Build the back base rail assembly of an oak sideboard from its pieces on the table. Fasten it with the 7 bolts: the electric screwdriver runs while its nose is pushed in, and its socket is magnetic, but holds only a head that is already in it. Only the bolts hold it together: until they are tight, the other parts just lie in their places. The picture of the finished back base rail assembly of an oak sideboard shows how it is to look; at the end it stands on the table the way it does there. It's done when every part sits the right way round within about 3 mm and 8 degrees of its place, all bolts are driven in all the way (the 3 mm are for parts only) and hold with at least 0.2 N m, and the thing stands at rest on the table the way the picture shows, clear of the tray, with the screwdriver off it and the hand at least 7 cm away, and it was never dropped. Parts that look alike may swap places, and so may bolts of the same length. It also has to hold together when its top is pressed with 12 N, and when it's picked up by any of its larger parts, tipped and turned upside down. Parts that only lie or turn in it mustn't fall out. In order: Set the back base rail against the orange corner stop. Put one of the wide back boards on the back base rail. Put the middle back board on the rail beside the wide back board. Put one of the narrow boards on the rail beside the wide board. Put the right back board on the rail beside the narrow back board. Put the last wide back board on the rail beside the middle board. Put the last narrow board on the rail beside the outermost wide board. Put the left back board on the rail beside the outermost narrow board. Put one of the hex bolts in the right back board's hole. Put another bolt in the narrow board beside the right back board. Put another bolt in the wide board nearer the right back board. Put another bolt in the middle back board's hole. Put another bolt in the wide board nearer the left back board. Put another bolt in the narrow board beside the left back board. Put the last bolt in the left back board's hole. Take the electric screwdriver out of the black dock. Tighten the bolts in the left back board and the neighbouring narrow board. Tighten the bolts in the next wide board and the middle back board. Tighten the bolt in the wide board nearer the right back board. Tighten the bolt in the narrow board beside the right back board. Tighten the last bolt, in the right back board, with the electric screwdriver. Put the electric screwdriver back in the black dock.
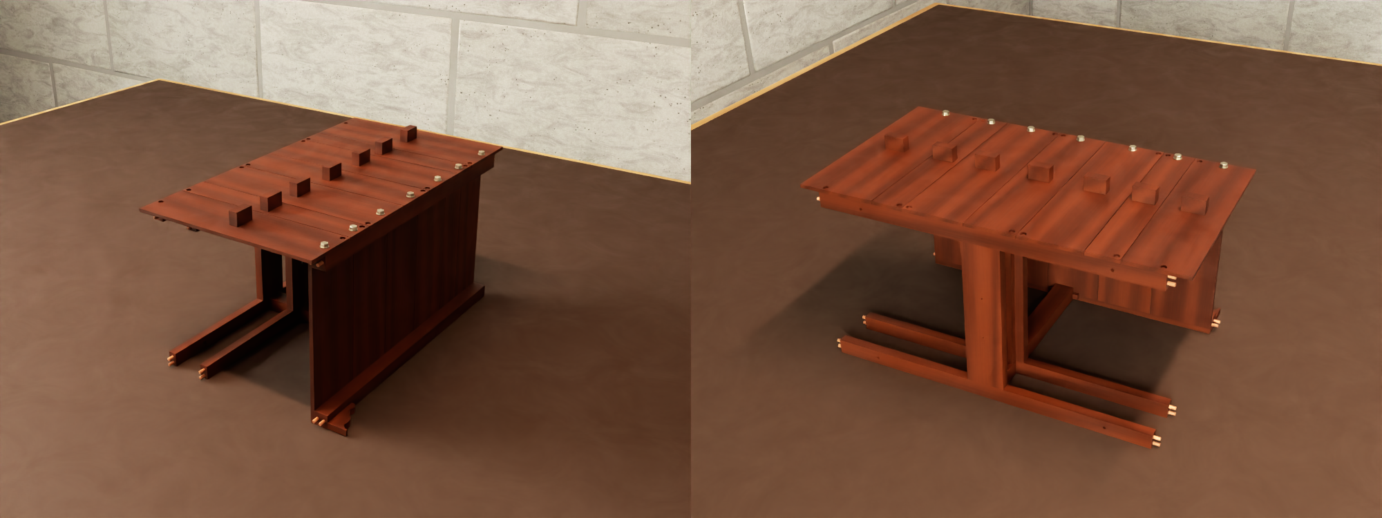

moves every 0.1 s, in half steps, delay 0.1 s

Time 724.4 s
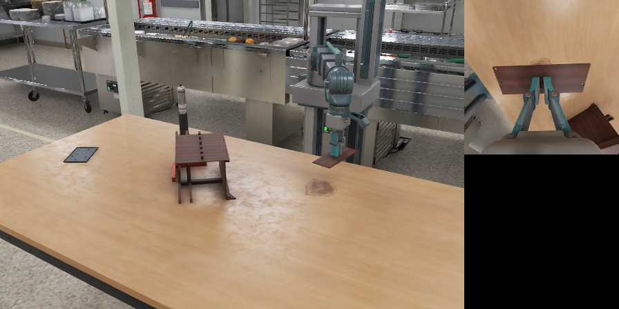C523 R583651600500600501433501426007e586597624

R374430487502594501500
R387438487502586501500
R407450490502570501500
R439468494501546502500
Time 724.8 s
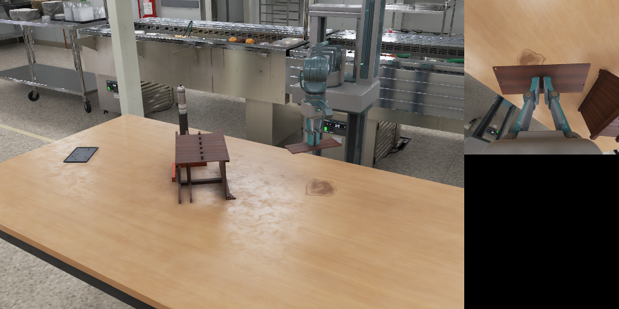C523 R564640598501600502406502467007e568587621

R468482496
R488492498499510502500
hold
hold
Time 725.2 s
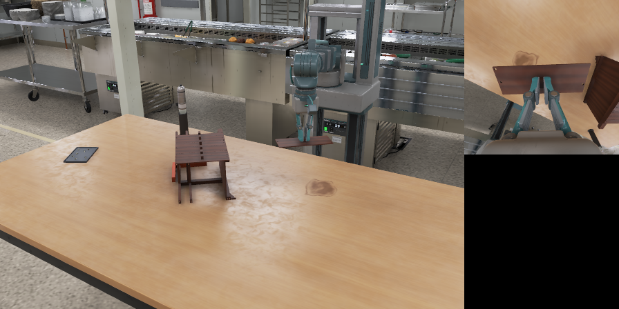C523 R556636597501600502401501486007e562583620

R500500500
hold
B500499500
B500494500
B500485500
B500474500
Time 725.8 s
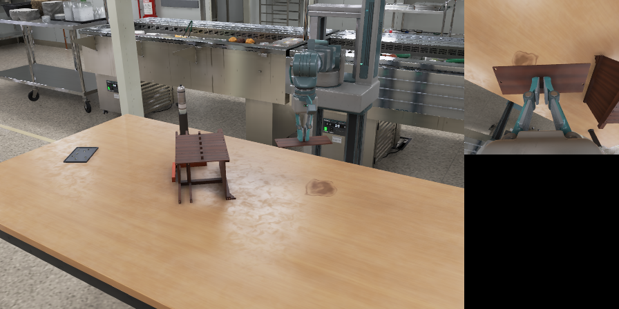C523 R555636597501600502401501486007e561583620

B500465500
B499456501
B499449501
B499442500
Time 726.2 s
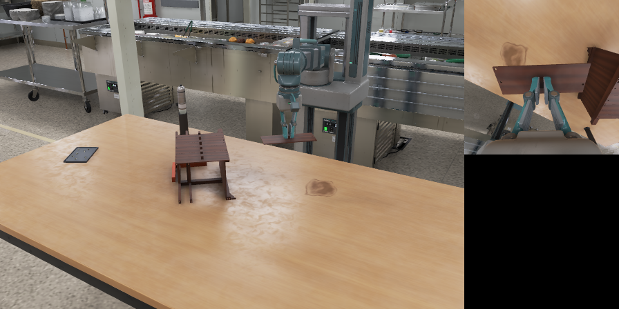C523 R543636606501600502401501486007e550583627

B499436500
B499432501
B499429501
B499428500
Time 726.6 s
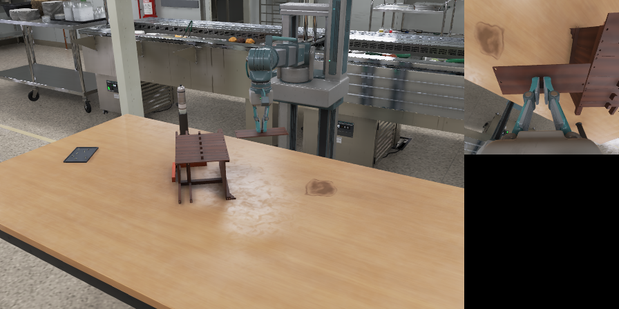C523 R520636620501600502401501486007e529583641

B499427500
B499428501
B499431501
B498436500
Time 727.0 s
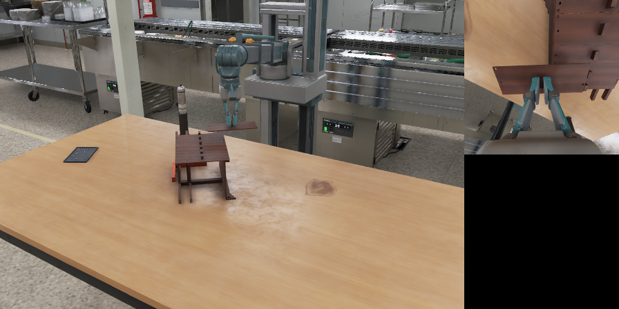C523 R495636636501600502401501486007e503583657

B498441500
B499447501
B500454501
B500462500
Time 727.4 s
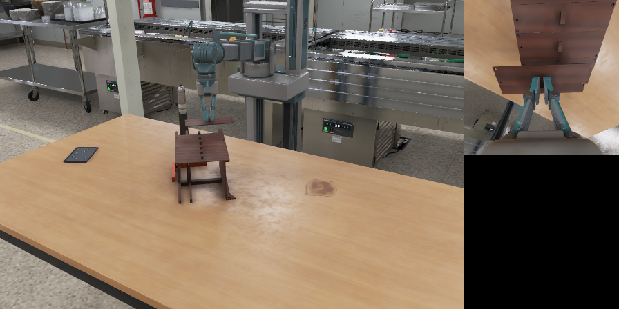C523 R475636649501600501401501486007e483583671

B499472500
B499481500
hold
hold
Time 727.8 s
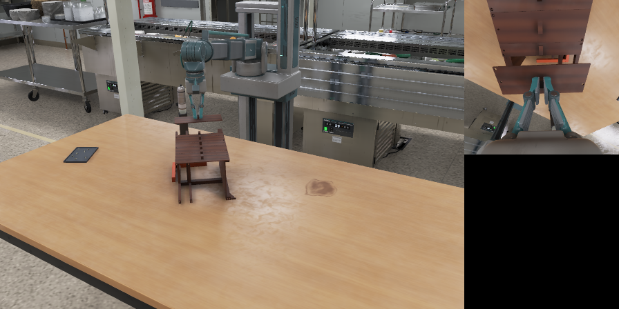C523 R467636655501600501401501486007e472583678

hold
hold
hold
hold
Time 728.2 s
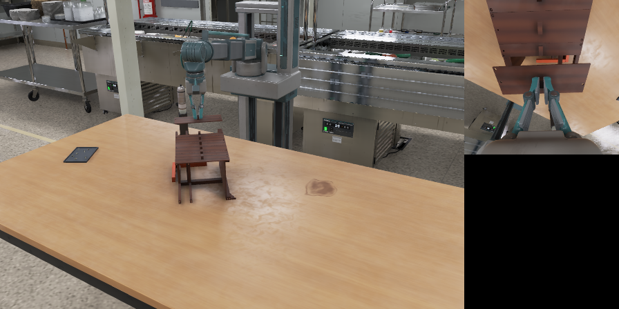C523 R467636655501600502401501486007e472583678

hold
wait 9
R500504500
R501518498
R499534498501502498500
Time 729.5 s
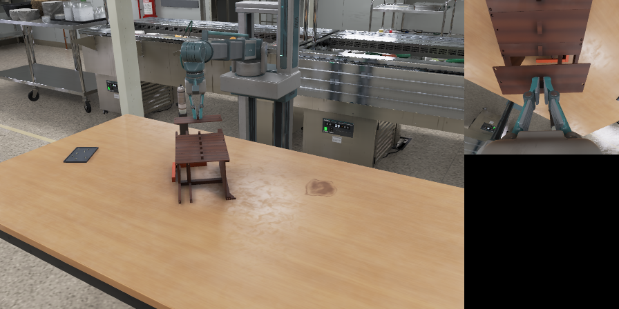C523 R467636655501600502401501486007e472583678

R499548498
R499548498
R500534500500500500500
hold
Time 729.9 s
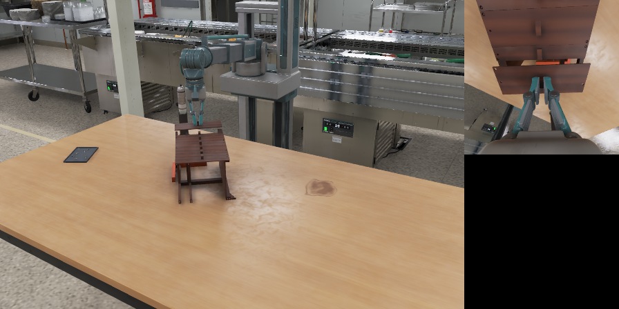C523 R466642654502600502401502487007e471589678

hold
R500502500
hold
hold
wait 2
